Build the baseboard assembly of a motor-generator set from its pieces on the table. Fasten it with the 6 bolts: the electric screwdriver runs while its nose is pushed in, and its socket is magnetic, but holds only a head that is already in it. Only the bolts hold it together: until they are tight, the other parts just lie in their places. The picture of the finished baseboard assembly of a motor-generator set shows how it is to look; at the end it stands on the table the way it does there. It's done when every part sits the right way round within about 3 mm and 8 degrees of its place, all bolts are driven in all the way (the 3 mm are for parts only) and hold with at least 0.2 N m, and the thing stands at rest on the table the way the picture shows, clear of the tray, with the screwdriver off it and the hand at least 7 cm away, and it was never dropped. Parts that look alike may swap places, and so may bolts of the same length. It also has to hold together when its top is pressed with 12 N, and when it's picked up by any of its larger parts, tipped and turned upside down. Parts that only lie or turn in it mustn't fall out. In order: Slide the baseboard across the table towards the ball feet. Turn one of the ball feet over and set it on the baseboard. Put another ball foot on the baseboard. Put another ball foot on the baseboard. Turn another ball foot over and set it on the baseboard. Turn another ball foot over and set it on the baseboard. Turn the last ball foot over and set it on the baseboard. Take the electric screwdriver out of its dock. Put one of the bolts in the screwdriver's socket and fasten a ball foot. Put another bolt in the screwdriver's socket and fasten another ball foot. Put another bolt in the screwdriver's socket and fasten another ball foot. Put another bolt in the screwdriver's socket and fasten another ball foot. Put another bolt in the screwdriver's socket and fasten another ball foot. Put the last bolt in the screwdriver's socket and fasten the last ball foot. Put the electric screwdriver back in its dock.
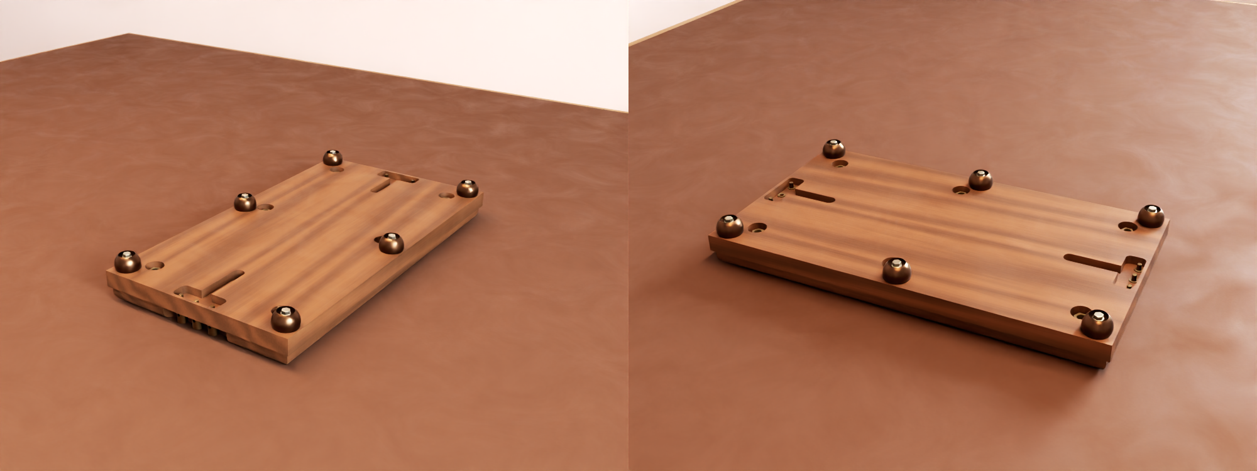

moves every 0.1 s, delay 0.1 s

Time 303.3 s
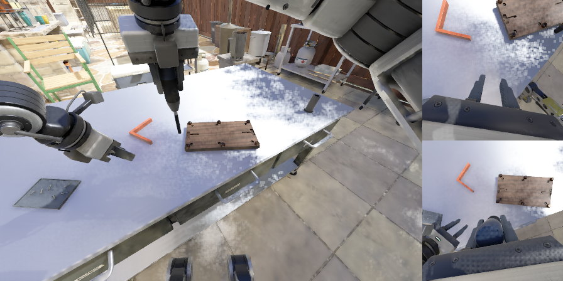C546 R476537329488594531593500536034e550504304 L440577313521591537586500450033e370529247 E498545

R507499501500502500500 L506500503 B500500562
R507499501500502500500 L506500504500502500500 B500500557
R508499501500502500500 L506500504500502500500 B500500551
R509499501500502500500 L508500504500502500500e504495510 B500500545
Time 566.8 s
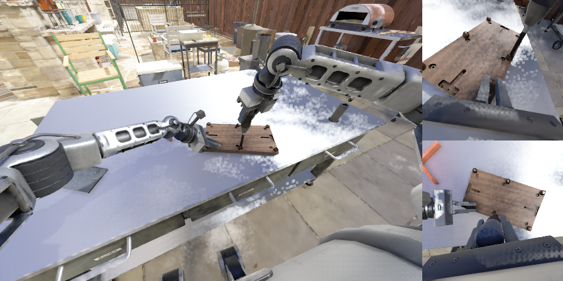C545 R528573348485595529589500546034e601532303 L507607350576561522527500404014e423550284 E482545

hold
R500500498
R501500499
R502500500
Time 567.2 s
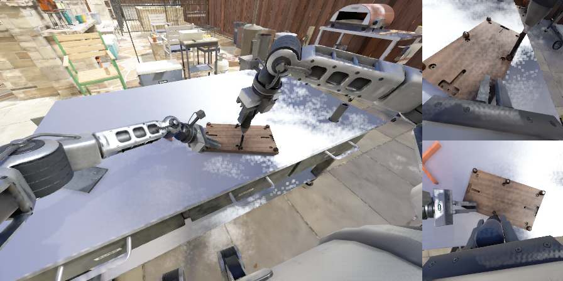C546 R528573348485594529589499546034e601532302 L507607350576561522527500404014e423550284 E482545

R502500501
R501501501
R500501502
R499500502
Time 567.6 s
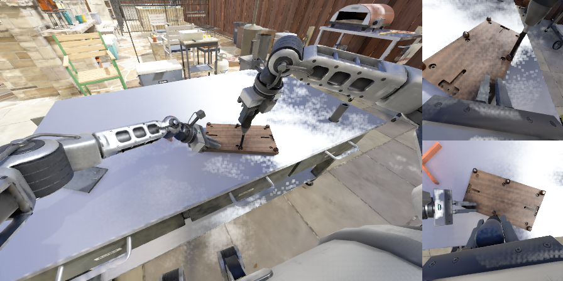C545 R529573348484594529589500546034e602532302 L507607350576561522527500404014e423550284 E482545

R499500501
R500500499
hold
hold
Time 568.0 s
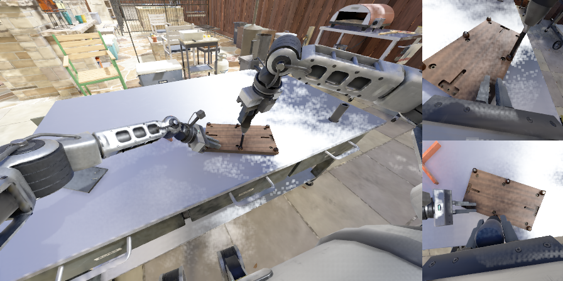C546 R528573348485595529589500546034e601532302 L507607350576561522527500404014e423550284 E482545

hold
hold
Re496522502
hold
hold
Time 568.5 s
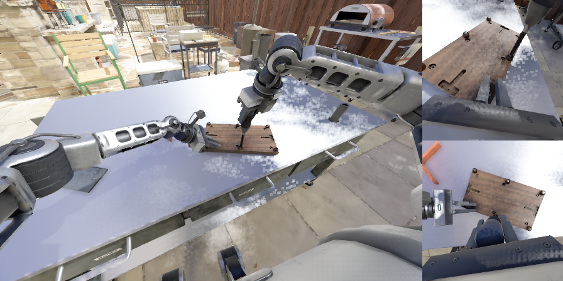C545 R528572348485595529589500546034e600537303 L507606350576561522527500404014e423550284 E482545

hold
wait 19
R500501500
R500503500
R500504500
